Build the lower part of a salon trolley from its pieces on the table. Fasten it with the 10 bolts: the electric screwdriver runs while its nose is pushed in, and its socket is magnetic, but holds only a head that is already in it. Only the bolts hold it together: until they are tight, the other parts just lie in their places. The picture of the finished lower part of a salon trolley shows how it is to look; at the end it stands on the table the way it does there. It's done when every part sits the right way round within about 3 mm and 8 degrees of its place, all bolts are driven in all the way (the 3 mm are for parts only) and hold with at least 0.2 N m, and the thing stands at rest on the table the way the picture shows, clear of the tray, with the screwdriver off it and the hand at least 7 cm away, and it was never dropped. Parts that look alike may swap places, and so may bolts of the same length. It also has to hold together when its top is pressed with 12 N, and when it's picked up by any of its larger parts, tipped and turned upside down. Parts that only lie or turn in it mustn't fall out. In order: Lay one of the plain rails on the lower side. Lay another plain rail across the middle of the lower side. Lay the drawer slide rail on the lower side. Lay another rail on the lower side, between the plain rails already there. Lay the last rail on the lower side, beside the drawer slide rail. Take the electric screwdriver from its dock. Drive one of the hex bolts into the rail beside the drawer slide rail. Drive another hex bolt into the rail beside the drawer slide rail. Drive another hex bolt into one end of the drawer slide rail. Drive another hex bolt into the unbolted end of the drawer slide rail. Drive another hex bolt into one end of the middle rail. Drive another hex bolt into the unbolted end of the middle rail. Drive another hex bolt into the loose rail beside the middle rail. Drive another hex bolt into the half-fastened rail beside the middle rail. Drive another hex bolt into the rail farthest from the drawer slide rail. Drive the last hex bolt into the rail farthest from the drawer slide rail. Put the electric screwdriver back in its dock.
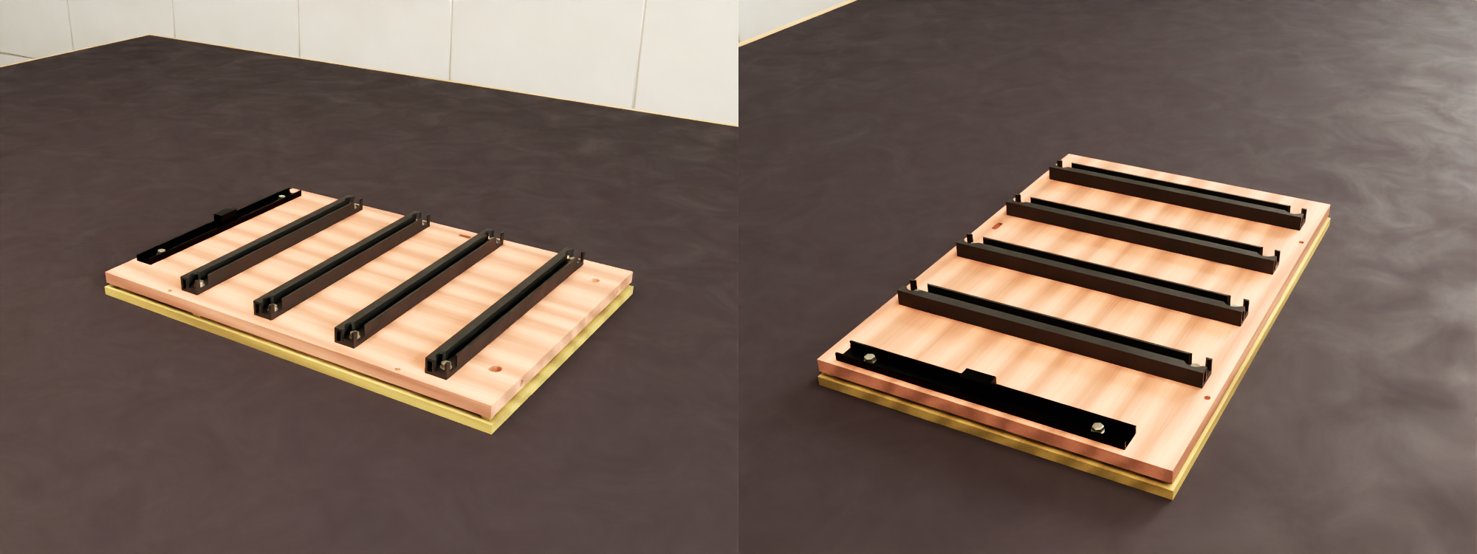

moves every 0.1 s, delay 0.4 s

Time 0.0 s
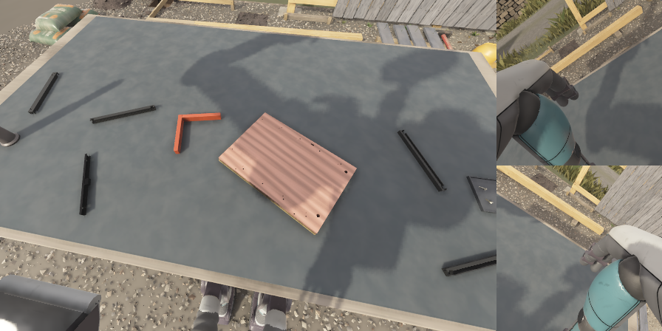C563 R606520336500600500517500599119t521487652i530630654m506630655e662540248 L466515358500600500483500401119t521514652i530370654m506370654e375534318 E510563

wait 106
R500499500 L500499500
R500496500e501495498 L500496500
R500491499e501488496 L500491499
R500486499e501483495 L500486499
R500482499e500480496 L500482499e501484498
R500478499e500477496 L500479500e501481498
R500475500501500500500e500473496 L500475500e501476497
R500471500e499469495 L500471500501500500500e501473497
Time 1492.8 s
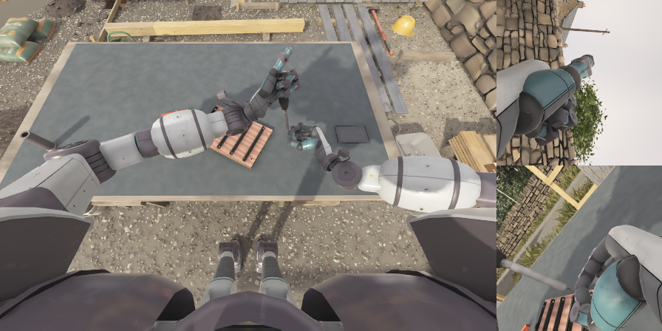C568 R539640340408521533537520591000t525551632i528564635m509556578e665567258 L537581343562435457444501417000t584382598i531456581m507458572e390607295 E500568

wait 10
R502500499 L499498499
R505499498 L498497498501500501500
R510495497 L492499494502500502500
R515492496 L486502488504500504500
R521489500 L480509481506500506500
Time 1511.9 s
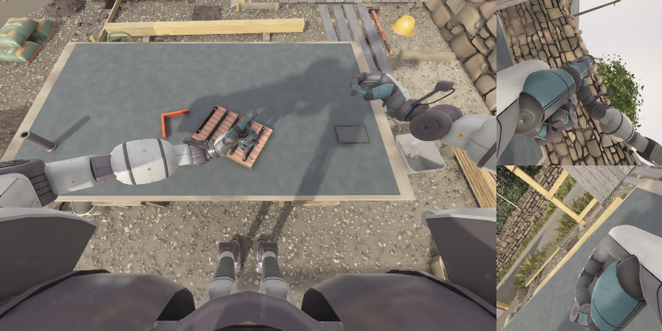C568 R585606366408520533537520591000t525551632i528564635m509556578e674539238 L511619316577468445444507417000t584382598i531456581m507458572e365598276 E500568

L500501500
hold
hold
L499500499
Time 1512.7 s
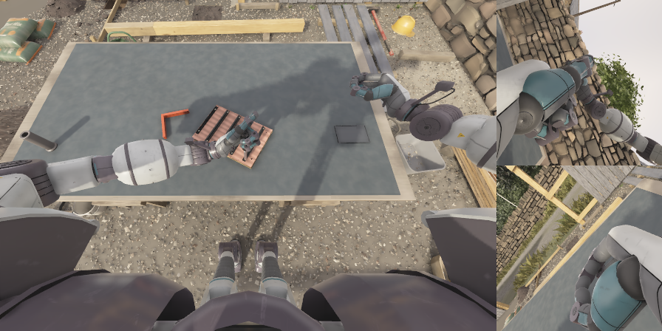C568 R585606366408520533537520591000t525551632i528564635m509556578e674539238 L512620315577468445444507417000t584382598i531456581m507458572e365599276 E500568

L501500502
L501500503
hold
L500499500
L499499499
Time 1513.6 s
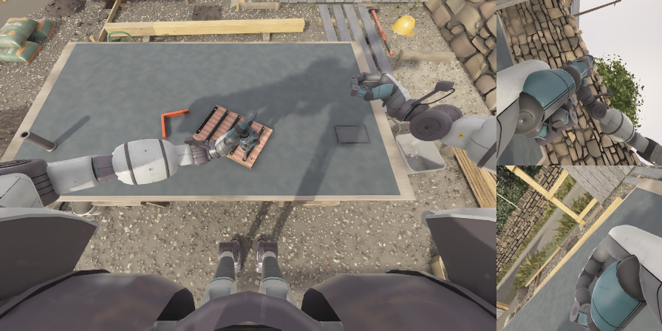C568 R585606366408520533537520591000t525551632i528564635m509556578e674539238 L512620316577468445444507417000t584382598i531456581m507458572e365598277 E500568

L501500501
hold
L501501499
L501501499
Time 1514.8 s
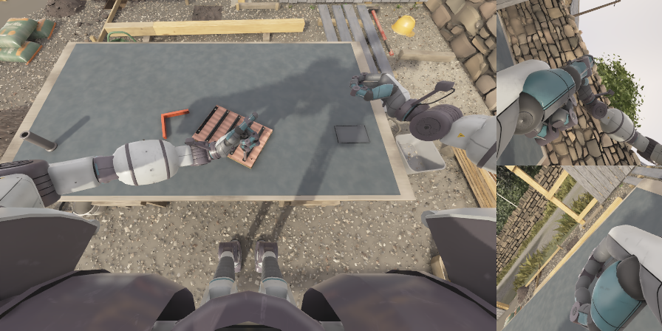C568 R585606366408520533537520591000t525551632i528564635m509556578e674539238 L512621316577468445444507417000t584382598i531456581m507458572e366599276 E500568

L500501500
hold
hold
hold
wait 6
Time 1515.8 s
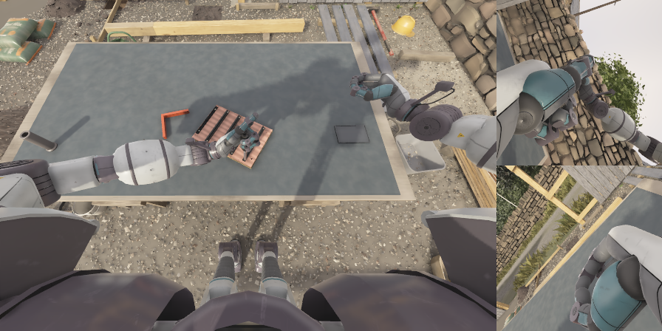C568 R585606366408520533537520591000t525551632i528564635m509556578e674539238 L512621316577469445444507417000t584382598i531456581m507458572e366599277 E500568

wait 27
L500502500
hold
L501503499
hold
hold
L500503500
hold
hold
L500502500
hold
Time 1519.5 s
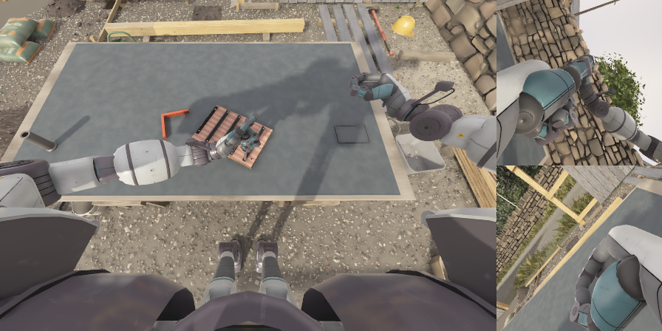C568 R585606366408520533537520591000t525551632i528564635m509556578e674539238 L513622316578469445444507417000t584382598i531456581m507458572e366599277 E500568

hold
hold
hold
L500503500
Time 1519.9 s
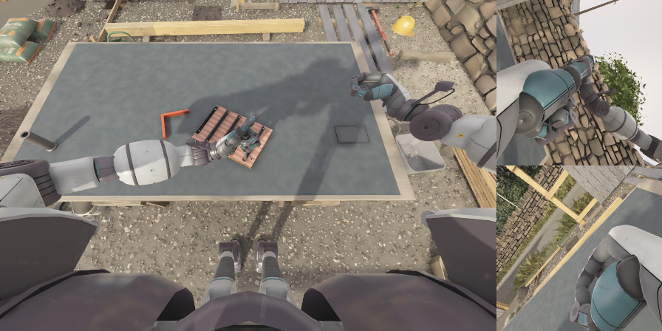C568 R585606366408520533537520591000t525551632i528564635m509556578e674539238 L513622316578469445444507417000t584382598i531456581m507458572e366599277 E500568

hold
L500503500
L500503500
L500504500
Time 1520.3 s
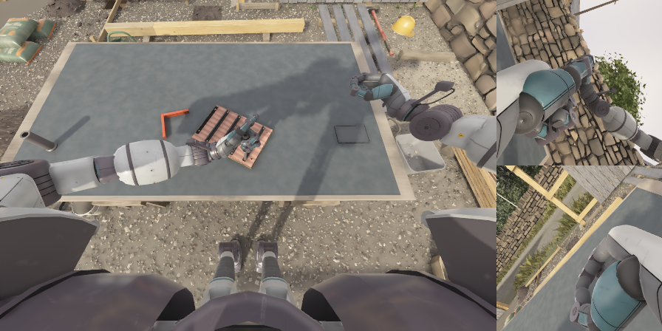C568 R585606366408520533537520591000t525551632i528564635m509556578e674539238 L513622316578469445444507417000t584382598i531456581m507458572e366599277 E500568

hold
hold
hold
L499503500
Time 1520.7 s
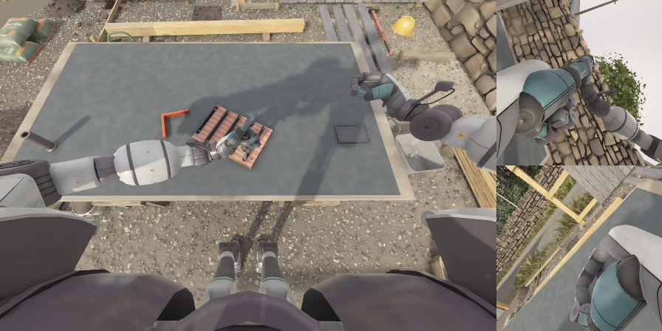C568 R585606366408520533537520591000t525551632i528564635m509556578e674539238 L513623316578470445444507417000t584382598i531456581m507458572e366599277 E500568

hold
hold
L500504500
hold
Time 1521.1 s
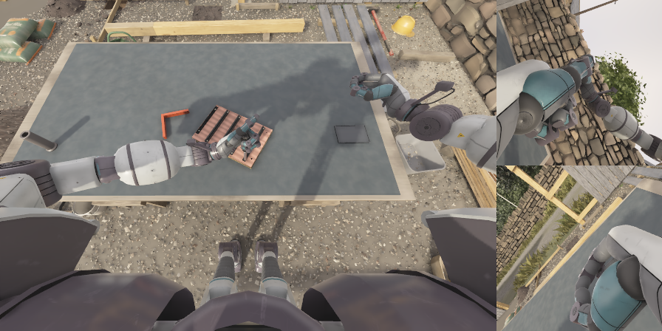C568 R585606366408520533537520591000t525551632i528564635m509556578e674539238 L513623316578470445444507417000t584382598i531456581m507458572e366599277 E500568

hold
hold
hold
hold
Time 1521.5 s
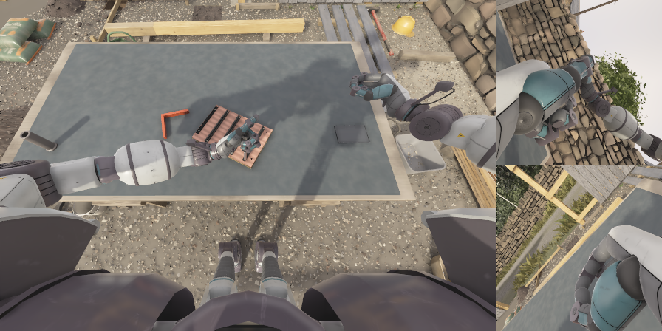C568 R585606366408520533537520591000t525551632i528564635m509556578e674539238 L513623316578470445444507417000t584382598i531456581m507458572e366599277 E500568

hold
L499504501
hold
L500503500
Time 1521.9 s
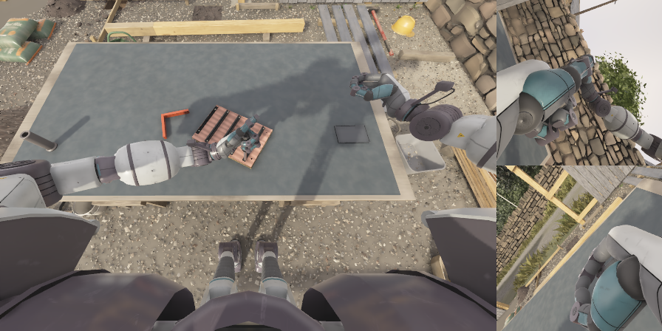C568 R585606366408520533537520591000t525551632i528564635m509556578e674539238 L513623316578470445444507417000t584382598i531456581m507458572e366600277 E500568

hold
hold
hold
L499504500
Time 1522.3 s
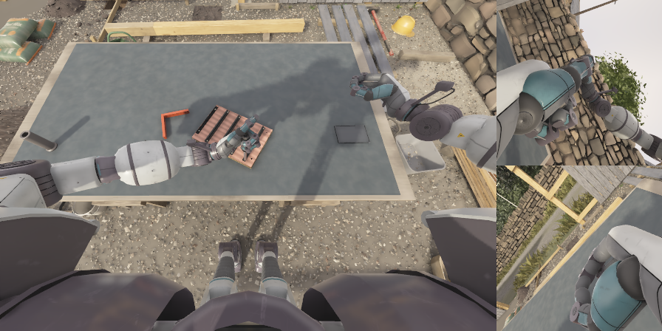C568 R585606367408520533537520591000t525551632i528564635m509556578e674539238 L513623316578470445444507417000t584382598i531456581m507458572e366600277 E500568

hold
L500503500
hold
hold
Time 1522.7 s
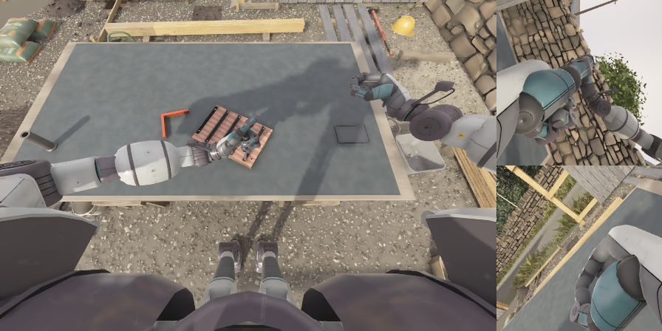C568 R585606366408520533537520591000t525551632i528564635m509556578e674539238 L513623316578470445444507417000t584382598i531456581m507458572e366600277 E500568

hold
hold
hold
hold
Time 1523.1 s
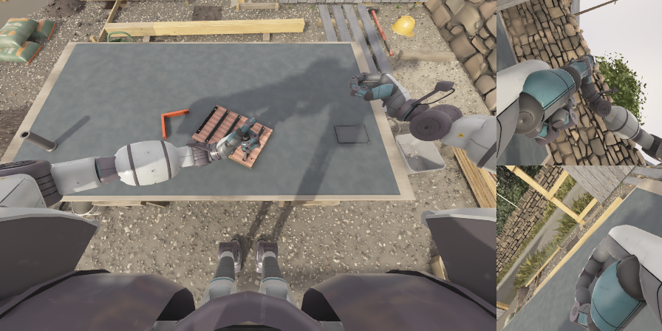C568 R585606366408520533537520591000t525551632i528564635m509556578e674539238 L513624316578470445444507417000t585382598i531456581m507458572e366600277 E500568

hold
hold
hold
hold
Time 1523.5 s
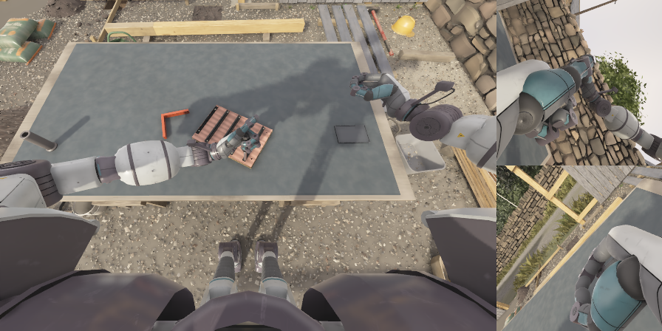C568 R585606366408520533537520591000t525551632i528564635m509556578e674539238 L513624316578470445444507417000t585382598i531456581m507458572e366600277 E500568

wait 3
L499502500
L499501501
L499500501499499498500
L499499502499497498500
L500499502499496498500
L500499503499496498500
L500499503499496499500
L500498503499497499500
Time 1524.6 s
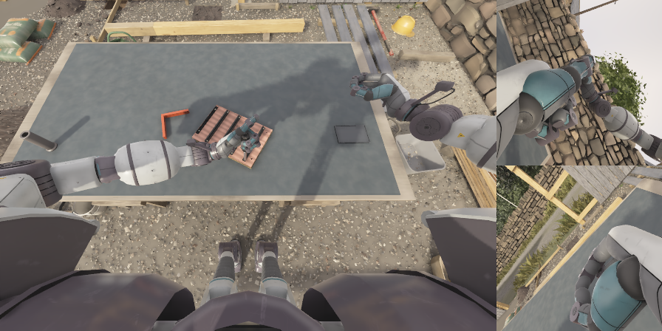C568 R585606366408520533537520591000t525551632i528564635m509556578e674539238 L513623316578470445445507417000t585382598i531456581m507458572e366600277 E500568

L500498501500497499500
L501498500501497499500
L502498499501497500500
L503498500500497500500
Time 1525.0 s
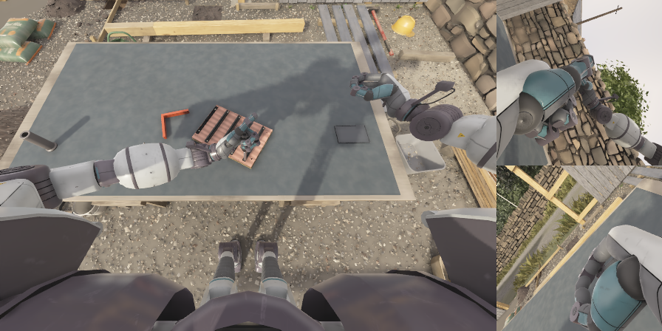C568 R585606366408520533537520591000t525551632i528564635m509556578e674539238 L513622317581468451450507414000t584382598i531456581m507458572e365601273 E500568

L502498501500499501500
L500499500501501501500
L499498499501502501500
L499500498500502501500
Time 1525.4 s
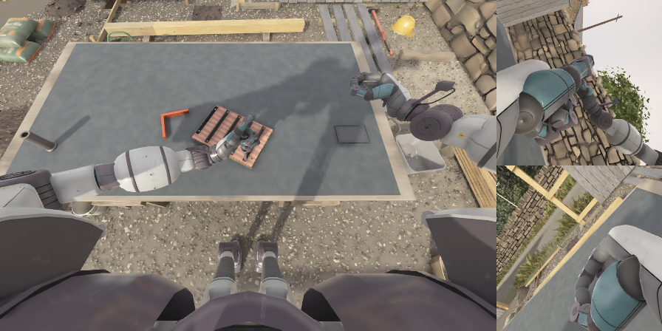C568 R585606366408520533537520591000t525551632i528564635m509556578e674539237 L513622317582467454453508412000t584382598i531456581m507458572e366603271 E500568

hold
hold
hold
hold
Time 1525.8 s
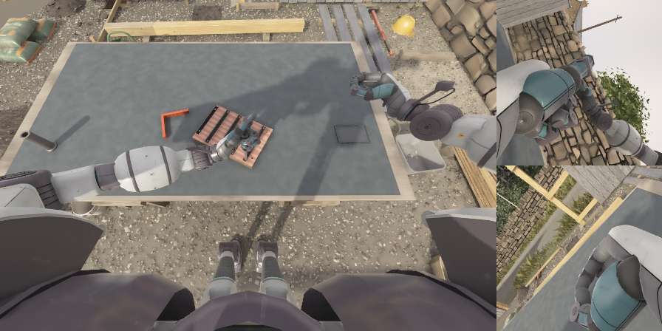C568 R585606366408520533537520591000t525551632i528564635m509556578e674539238 L513621318582467453453508412000t584382598i531456581m507458572e366602272 E500568

hold
hold
hold
L500499500
hold
hold
L500500500
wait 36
L500496500
L500492499
L495486500
L488482502500498501500
L477481504500496501500
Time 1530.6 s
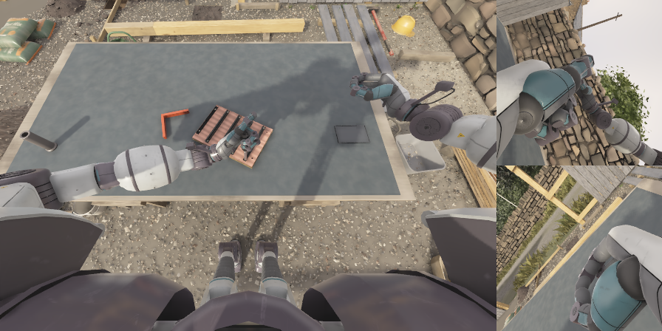C568 R585606366408520533537520591000t525551632i528564635m509556578e674539238 L513621317582467453452508413000t584382598i531456581m507458572e366602272 E500568

L467484506501493501500
L458485507501491500500
L452485506500491500500
L449485506500491500500
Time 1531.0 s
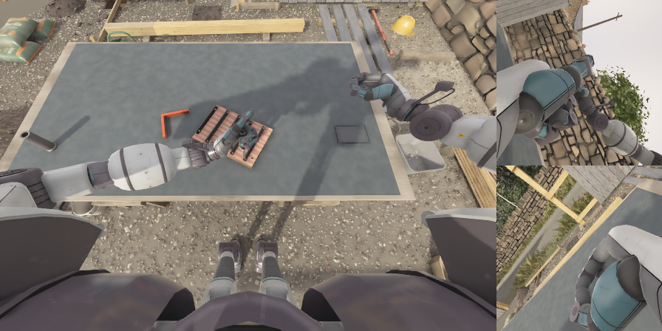C568 R585606366408520533537520591000t525551632i528564635m509556578e674539238 L510615318583467454454507412000t584382598i531456581m507458572e360597269 E500568

L449486506500490500500
L449487507500490500500
L449486508500490499500
L449487509500490499500
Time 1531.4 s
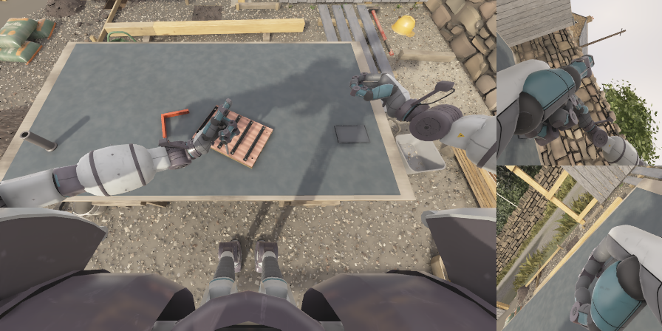C568 R585606366408520533537520591000t525551632i528564635m509556578e674539238 L492609321588468465465507407000t584382598i531456581m507458572e348587257 E500568

L449489508500490499500
L448490508501490500500
L448492508501490500500
L448493508500490499500
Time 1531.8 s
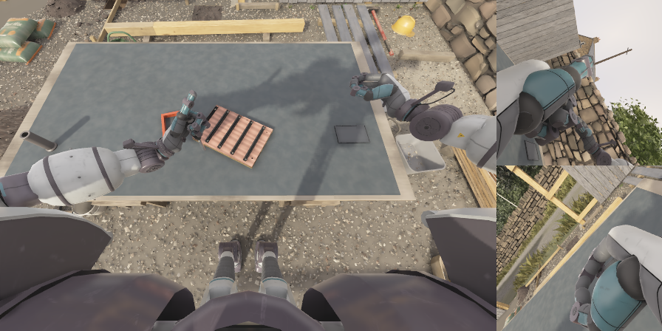C568 R585606366408520533537520591000t525551632i528564635m509556578e674539238 L470603325592468478480507402000t584382598i531456581m507458572e339573245 E500568

L448493508500490499500
L448493508500489500500
L448492508500489500500
L449492508500490500500
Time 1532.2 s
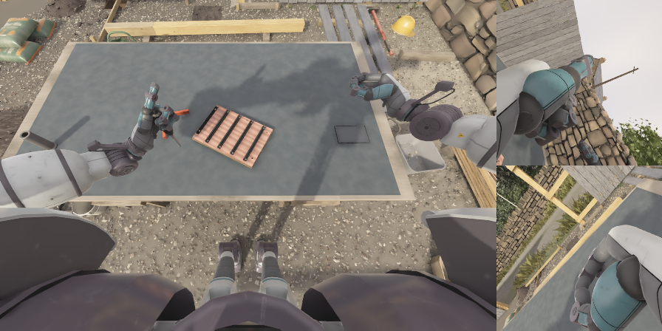C568 R585606366408520533537520591000t525551632i528564635m509556578e674539238 L450599328594469490493508401000t584382598i531456581m507458572e334562239 E500568

L450492509500490499500
L451493509500490499500
L450494509500490500500
L449493509500489500500
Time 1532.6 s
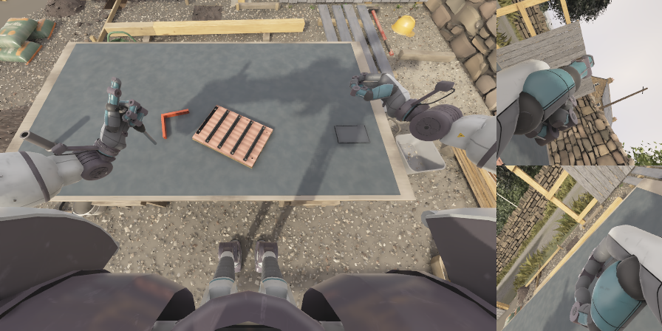C568 R585606366408520533537520591000t525551632i528564635m509556578e674539238 L425596333595468507510508401000t584382598i531456581m507458572e330545232 E500568

L448492509500489500500
L448493508500489500500
L449494508500489500500
L449496508500489500500
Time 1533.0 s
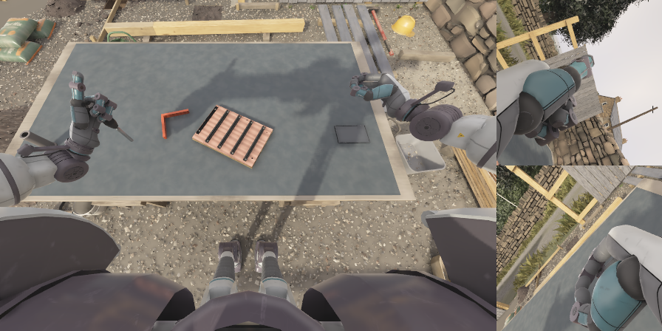C568 R585606366408520533537520591000t525551632i528564635m509556578e674539238 L406593336593468519522508403000t584382598i531456581m507458572e330538230 E500568

L448496508500489499500
L448496508500489499500
L448495508500489500500
L449495508500489500500
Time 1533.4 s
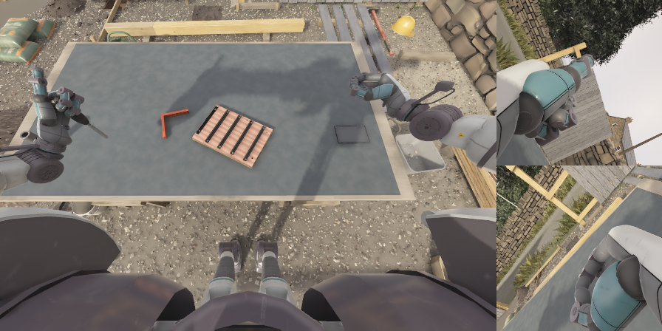C568 R585606366408520533537520591000t525551632i528564635m509556578e674539238 L384590340589468533537508408000t584382598i531456581m507458572e329529228 E500568

L448495509500489500500
L448496509500489500500
L448497508500489500500
L449497507500489500500
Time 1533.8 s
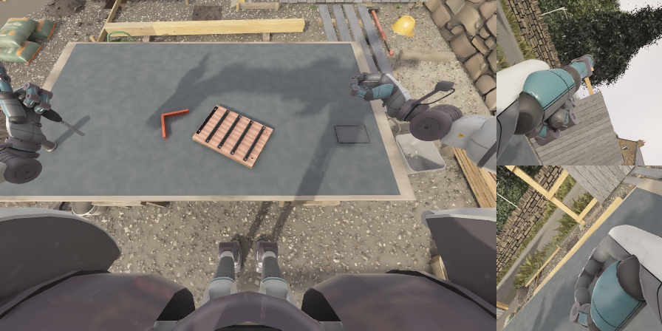C568 R585606366408520533537520591000t525551632i528564635m509556578e674539238 L362588344583468546551508414000t584382598i531456581m507458572e330526227 E500568

L449496507499489500500
L450497509499488500500
L451499510500488500500
L451501510500488500500
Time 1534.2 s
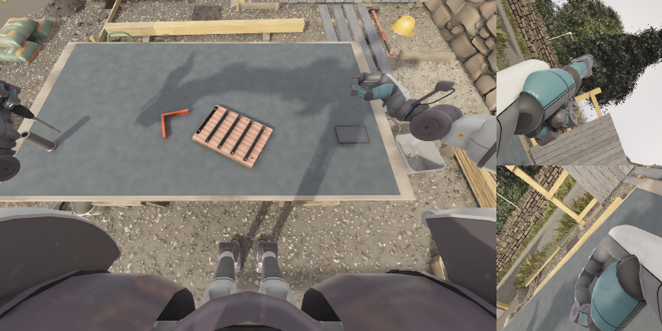C568 R585606366408520533537520591000t525551632i528564635m509556578e674539238 L337586348574467559564508424000t584382598i531456581m507458572e330525227 E500568

L449502509499489500500
L450502508499489500500
L453501507500489500500
L459504506500490500500
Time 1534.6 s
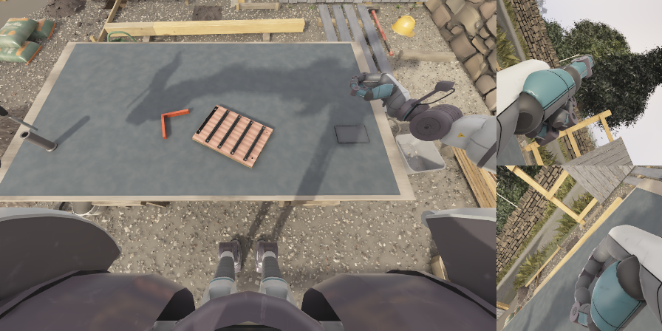C568 R585606366408520533537520591000t525551632i528564635m509556578e674539238 L318585352565467568574508433000t584382598i531456581m507458572e329527228 E500568

L467511504499491500500
L478517503
L489519503
L496516502500498500500
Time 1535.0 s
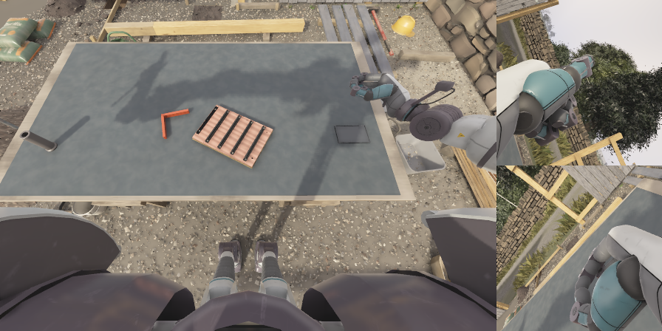C568 R585606366408521533537520591000t525551632i528564635m509556578e674539238 L297585355555467577583508444000t584382598i531456581m507458572e330534229 E500568

L499511502
L500505501499499500500
hold
L500499499499499500500
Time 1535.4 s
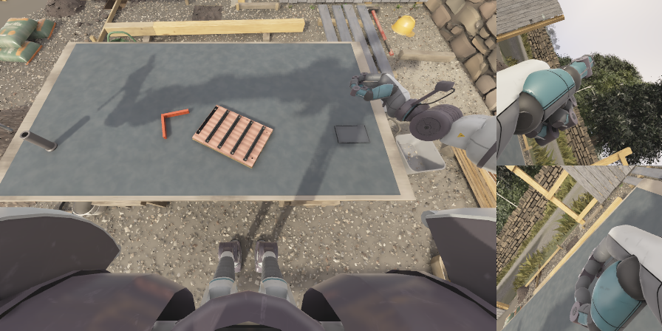C568 R585606366408521533537520591000t525551632i528564635m509556578e674539238 L286592357549467581587508451000t584382598i531456581m507458572e330544232 E500568

hold
L500500500
hold
hold
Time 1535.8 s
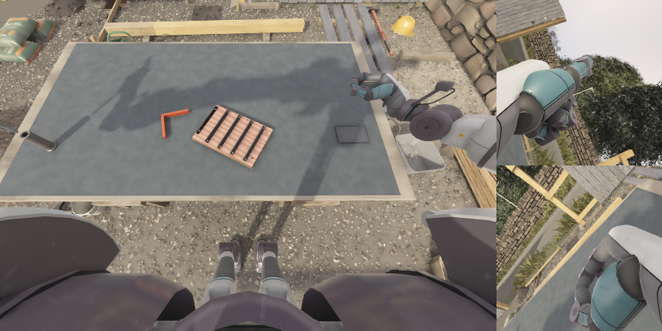C568 R585606366408520533537520591000t525551632i528564635m509556578e674539238 L286594357548467581587508452000t584382598i531456581m507458572e331545232 E500568

hold
hold
hold
hold
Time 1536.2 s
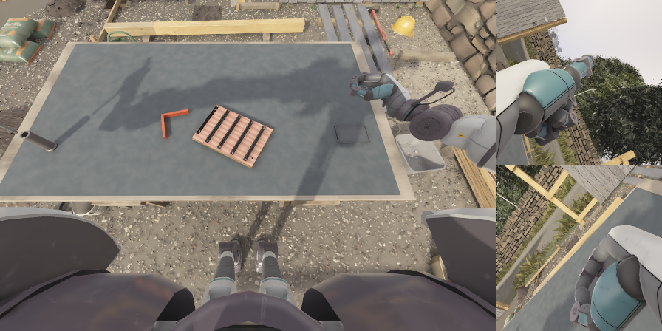C568 R585606366408520533537520591000t525551632i528564635m509556578e674539238 L286595357547467582588507452000t584382598i531456581m507458572e331545232 E500568

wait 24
L501500501
L501502502
L500506503
L500511503
L500517502500500501500e503516508
L500522501
L500525501
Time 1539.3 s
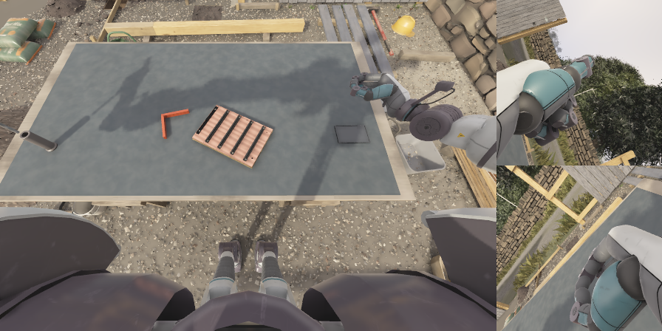C568 R585606366408520533537520591000t525551632i528564635m509556578e674539238 L286595358547467582588507452000t584382598i531456581m507458572e331546232 E500568

L501530500
L500528500
L500526500
L501523500
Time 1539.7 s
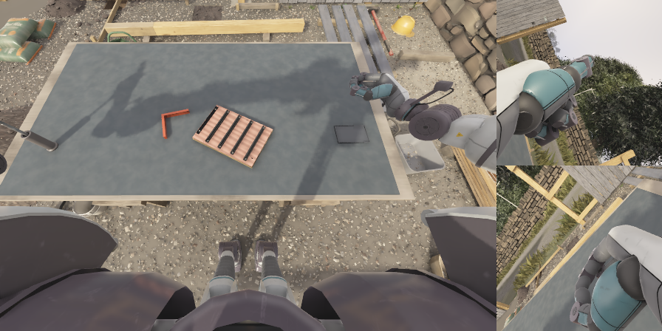C568 R585607367408521533537520591000t525551632i528564635m509556578e674540238 L286606359548467581587508452000t584382598i531456581m507458572e333556236 E500568

L501519500
L501513501
L501508501
L500503500
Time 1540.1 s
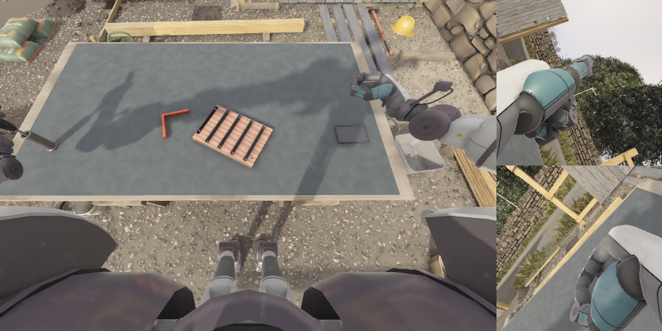C568 R585607367408521533537520591000t525551632i528564635m509556578e674540238 L286616359548467581587508452000t584382598i531456581m507458572e335564239 E500568

hold
hold
hold
hold
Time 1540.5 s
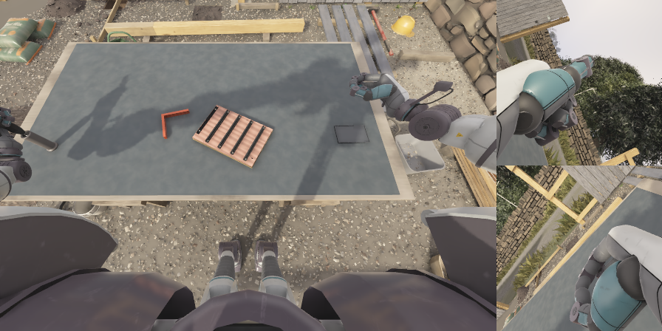C568 R585607367408521533537520591000t525551632i528564635m509556578e674540238 L286621359548467581587508452000t584382598i531456581m507458572e337570241 E500568

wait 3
L500501500
L500502500
L500503501
L500503501
L500504501
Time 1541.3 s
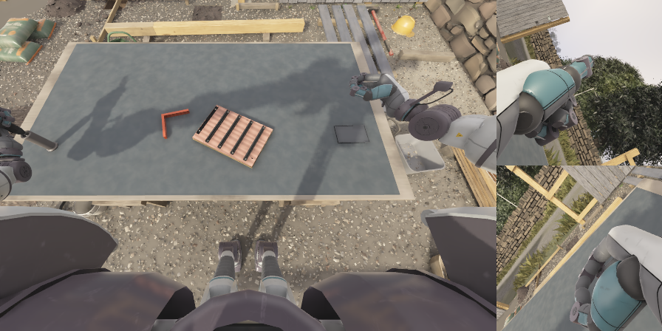C568 R585607367408520533537520591000t525551632i528564635m509556578e674540238 L286622359548467582587508452000t584382598i531456581m507458572e337571241 E500568

L500505501
L500504501
L500503500
L499503499
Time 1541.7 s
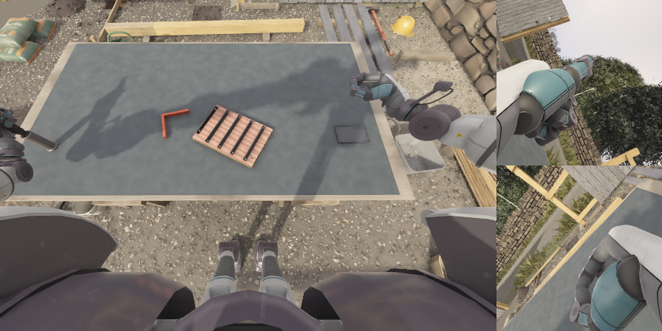C568 R585607367408521533537520591000t525551632i528564635m509556578e674540238 L286623359548467581587508452000t584382598i531456581m507458572e338572242 E500568

L500504499
L500505500
L500505500
L500505500500501501500
